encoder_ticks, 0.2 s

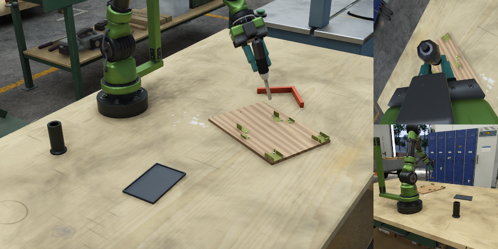R joints 8 10 34 109 -64 50 91, 463 86 987, 59 -23 -78, -65 -70 -29, 28. Camera 1064 -1059 1503, -53 70 -48, 80 59 -2
2143,2166,2431,3292,1323,2619,3081,28

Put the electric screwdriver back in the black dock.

2161,2147,2405,3281,1357,2719,3055,0
